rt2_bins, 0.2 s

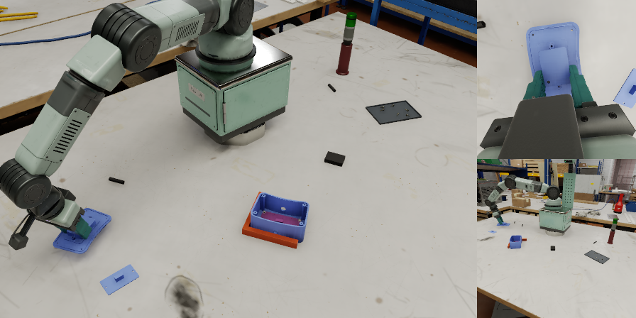R 131 -561 49, -18 29 -94, 85 52 0, 40. Camera 874 -688 816, -59 48 -65, 63 78 0

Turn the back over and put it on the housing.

0 137 127 145 114 119 147 172
